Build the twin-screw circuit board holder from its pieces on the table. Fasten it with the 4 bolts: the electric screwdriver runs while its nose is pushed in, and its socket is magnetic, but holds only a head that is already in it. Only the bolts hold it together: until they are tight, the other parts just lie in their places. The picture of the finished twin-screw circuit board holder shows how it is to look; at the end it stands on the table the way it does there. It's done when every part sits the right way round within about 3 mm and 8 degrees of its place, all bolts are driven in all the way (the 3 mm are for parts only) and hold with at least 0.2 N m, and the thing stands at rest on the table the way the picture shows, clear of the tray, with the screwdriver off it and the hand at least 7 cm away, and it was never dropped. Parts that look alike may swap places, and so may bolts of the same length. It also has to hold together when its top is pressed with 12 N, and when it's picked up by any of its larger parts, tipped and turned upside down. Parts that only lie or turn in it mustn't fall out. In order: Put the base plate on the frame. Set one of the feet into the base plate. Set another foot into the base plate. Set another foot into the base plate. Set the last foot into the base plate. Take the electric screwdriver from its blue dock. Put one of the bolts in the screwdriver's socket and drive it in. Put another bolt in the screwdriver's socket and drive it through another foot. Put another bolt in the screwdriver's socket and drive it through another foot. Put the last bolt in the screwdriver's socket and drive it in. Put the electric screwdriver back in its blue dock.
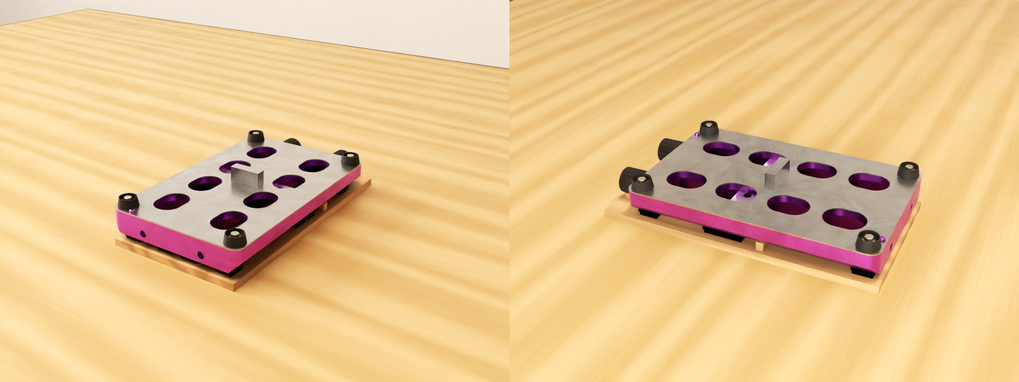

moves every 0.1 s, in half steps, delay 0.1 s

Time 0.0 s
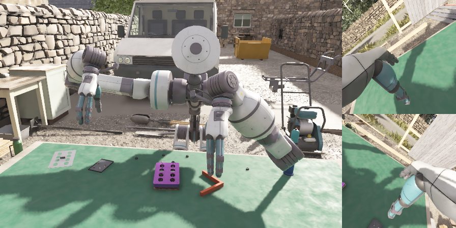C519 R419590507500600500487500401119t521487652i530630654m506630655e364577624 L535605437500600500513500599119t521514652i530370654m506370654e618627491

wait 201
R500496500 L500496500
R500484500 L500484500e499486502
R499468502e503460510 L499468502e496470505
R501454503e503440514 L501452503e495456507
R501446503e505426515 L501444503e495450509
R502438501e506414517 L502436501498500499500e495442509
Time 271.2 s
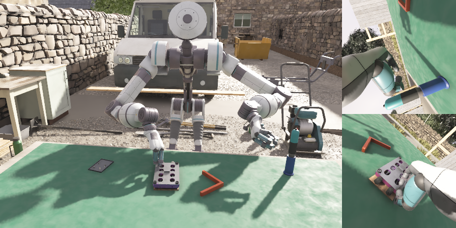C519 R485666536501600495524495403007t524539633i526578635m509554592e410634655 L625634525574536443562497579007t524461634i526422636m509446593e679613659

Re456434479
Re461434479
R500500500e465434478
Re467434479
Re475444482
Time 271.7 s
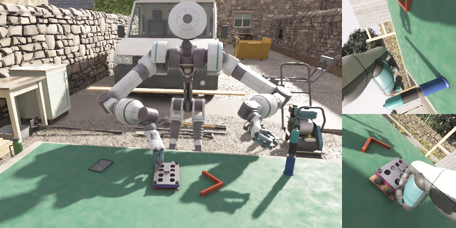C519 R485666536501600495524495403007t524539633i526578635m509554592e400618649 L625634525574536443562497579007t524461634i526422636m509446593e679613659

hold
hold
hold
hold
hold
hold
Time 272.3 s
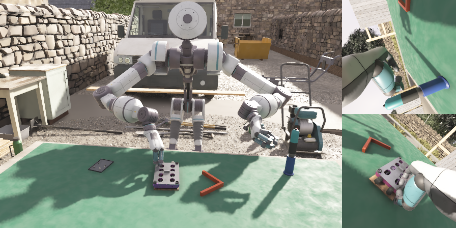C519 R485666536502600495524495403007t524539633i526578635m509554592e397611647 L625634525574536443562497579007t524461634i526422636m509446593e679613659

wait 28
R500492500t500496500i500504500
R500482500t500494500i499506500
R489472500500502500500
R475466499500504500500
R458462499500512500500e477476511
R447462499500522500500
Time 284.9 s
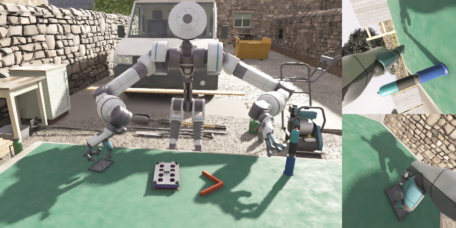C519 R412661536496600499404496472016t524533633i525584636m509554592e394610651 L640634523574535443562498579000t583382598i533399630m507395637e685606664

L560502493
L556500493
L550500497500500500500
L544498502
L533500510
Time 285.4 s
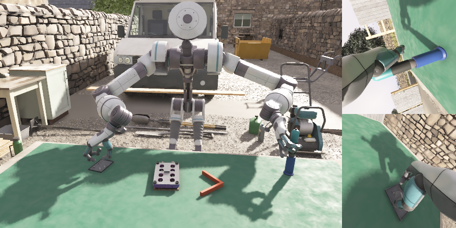C519 R412661536496600499404496472016t524533633i525584636m509554592e394611651 L654634522574535443561498579000t583382598i533399630m507395637e690597668

L523500517
L515498518
L509500516
L505500510
hold
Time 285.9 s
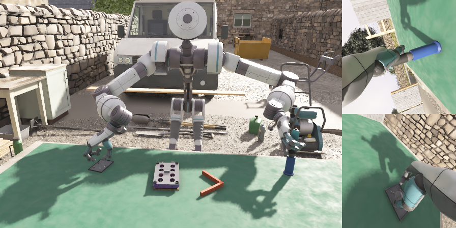C519 R412661536496600499404496472016t524533633i525584636m509554592e394611651 L659634526574535443562498579000t583382598i533399630m507395637e693591672

L501500503
hold
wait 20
Li500505498m500506498
Li499516492m500518491
L499500497i499516491m500518491
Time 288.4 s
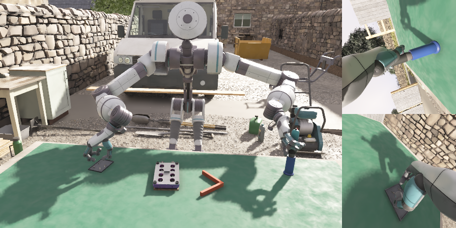C519 R412661536496600499404496472016t524533633i525584636m509554592e394611651 L659634526574535443562498579000t583382598i533403628m507399635e694590673

Li500498501m500516489
Lm500513488
L499498502m500511487
L500498500502500501500i500498501m500510487
L501500498504500501500m500508486
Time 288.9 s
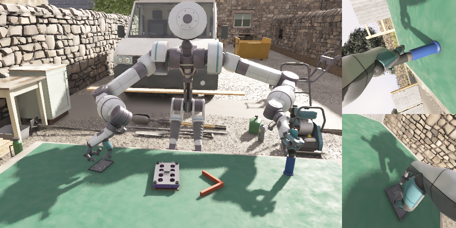C519 R412661536496600499404496472016t524533633i525584636m509554592e394611651 L659634526574535443561498579000t583382598i533405628m507425615e693591672

L501500496504502501500m500509486
L503500497504502501500i500506496m500501499
L503500499504502501500t498499500i500507496m500501498
L500500500t496498500i500508496m500501497
L501500498502500501500t494497499i500508495
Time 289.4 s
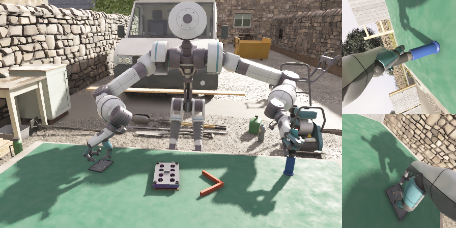C519 R412662536496600499404496472016t524533633i525584636m509554592e394611651 L660634525574537444562496578000t582382598i533411624m507432606e694590672

L499500497502500501500i500508495m500502495
L501500498t496498499i500508494m500502495
L499500497502502501500m500502495
L500500496504502501500i499505496m500502495
L500500496t502501501i499505496m500502495
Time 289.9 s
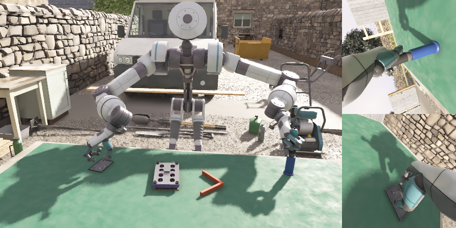C519 R412662536496600499404496472016t524533633i525584636m509554592e394611651 L660635524573538444563495578000t577379597i533421618m507436601e693590671

L500500496504502501500t506503501m500502495
L500500496i500505496m500502495
L500500496504502500500
L499502497i500504496m500501495
L499502497i500504496m500501495
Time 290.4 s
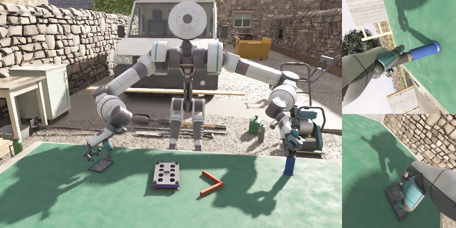C519 R412662536496600499404496472016t524533633i525584636m509554592e394611651 L660635523573540444563493577000t582381597i532425616m507440598e693590670

L499502497502500501500t502501501i500504496m500501495
L497502497i500504496m500501495
L497502497i500504496m500501495
L497502497i500504496m500501495
L499502497i500504496m500501495
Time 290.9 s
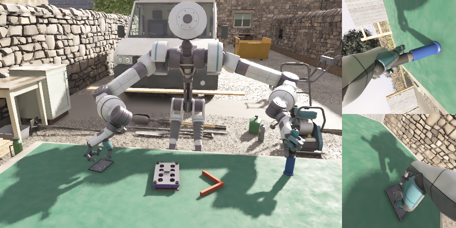C519 R412661536496600499404496472016t524533633i525584636m509554592e394611651 L659635522573541444563492577000t585382598i532429615m507442597e692591669

L499502497500500500500i500504496m500501495
L499502497498500499500i500504495m500501495
L500504496m500501495
L500504496498498499500i500504495m500501494
L500504496497498501500
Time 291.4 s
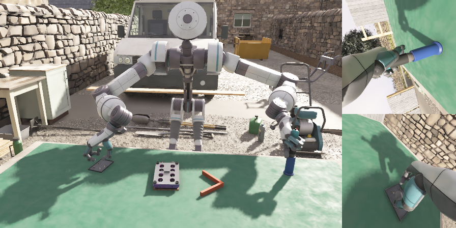C519 R412661536496600499404496472016t524533633i525584636m509554592e394611651 L659635521572540444563493577000t585382598i531432613m507444595e692592669

L500504496i501504495m500501494
L500504496498498499500
L500502496496498499500i501504495m500501494
L498502495
L499502497496498499500i500503495
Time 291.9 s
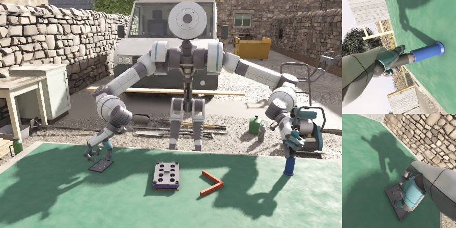C519 R412661536496600499404496472016t524533633i525584636m509554592e394611651 L659635520573539444562496578000t585382598i531435611m507446594e691594668

L499502497i500503495m500501494
Li500503495
Li500503495
Li500503495m500500494
Li500503495
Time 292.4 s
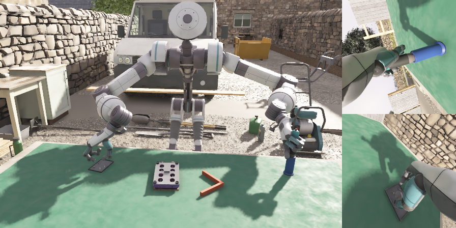C519 R412661536496600499404496472016t524533633i525584636m509554592e394611651 L659635520573539444562496578000t585382598i531437610m507447592e691595668

Li500503495m500500494
Li500503495m500500494
Li500503495
Li500503495m500500494
hold
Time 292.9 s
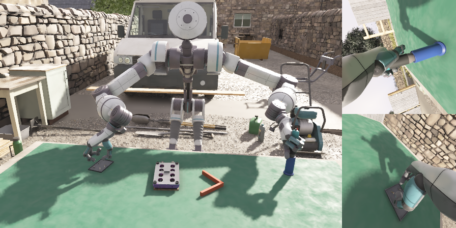C519 R412661536496600499404496472016t524533633i525584636m509554592e394611651 L659635520573539444562497578000t585382598i531439610m507448592e691595668

Li500503495m500500494
L499502502500500500500
Lm500500494
Li500503494
Lm500500493
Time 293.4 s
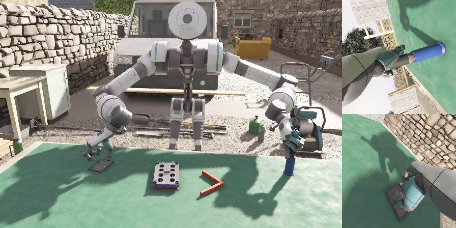C519 R412661536496600499404496472016t524533633i525584636m509554592e394611651 L659635520573539444562497578000t584382598i531440609m507449591e691595668

hold
Li500503494
hold
hold
Li500503494m500499493
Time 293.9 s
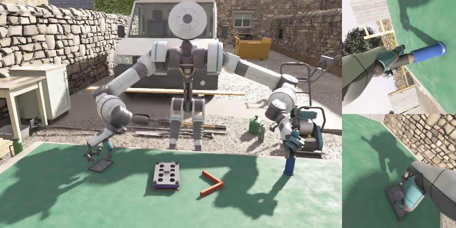C519 R412661536496600499404496472016t524533633i525584636m509554592e394611651 L659635520573539444562497578000t584382598i531441608m507450590e691595668

hold
Lm500499493
Li500503494m500499493
hold
Lm500499493
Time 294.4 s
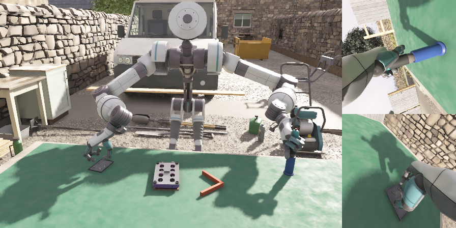C519 R412661536496600499404496472016t524533633i525584636m509554592e394611651 L659635519573539444562497578000t584382598i531442607m507451589e691595668

Li500503494
Lm500499493
hold
hold
Li500503494
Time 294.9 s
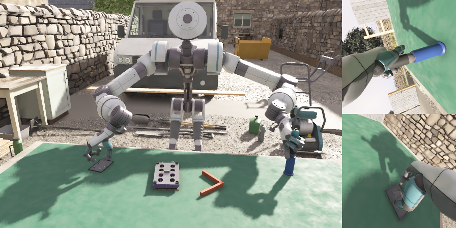C519 R412661536496600499404496472016t524533633i525584636m509554592e394611651 L659635519573539444562497579000t584381598i531443607m508452588e691595668

hold
Lm500499493
L499496502
L499486502i500503494
L499472502
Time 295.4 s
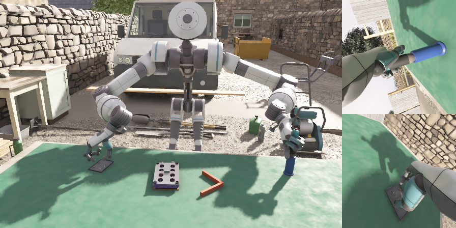C519 R412662536496600499404496472016t524533633i525584636m509554592e394611651 L659635519573539444562497579000t583381598i531445606m508453587e691595668

L499454502i500502494m499498493
L499440504i500502494m499498493
L497428503i500502494
L495418502i500502494m500498493
L490406498i500502494m500498493
